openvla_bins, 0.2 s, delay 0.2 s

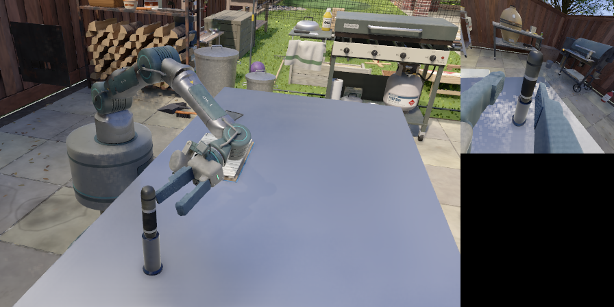R -158 100 875, -69 52 -50, -71 -34 62, 58. Base. Camera 668, 4 -89 -45

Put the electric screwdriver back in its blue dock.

128 128 128 128 128 128 163 128 128 128
